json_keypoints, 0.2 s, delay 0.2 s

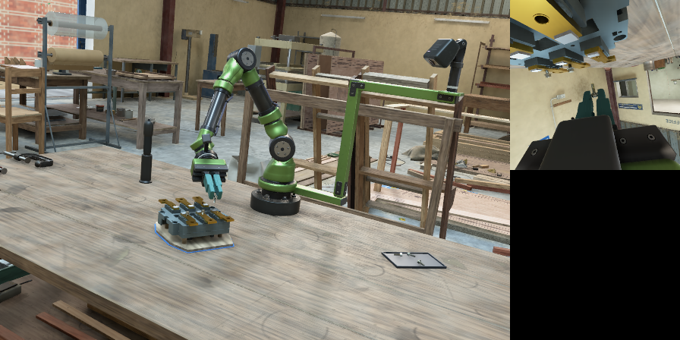R 404 37 139, 58 71 -40, -78 63 -1, 11. Camera 1481 820 532, -83 -51 -23, -54 83 10
{"arm": {"points": [334.1, -48.3, 186.6, 415.5, 27.7, 139.2, 391.6, 47.0, 139.0]}}

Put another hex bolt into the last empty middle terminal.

{"arm": {"points": [309.9, -141.3, 164.4, 391.5, -57.1, 136.8, 375.9, -44.5, 136.6]}}
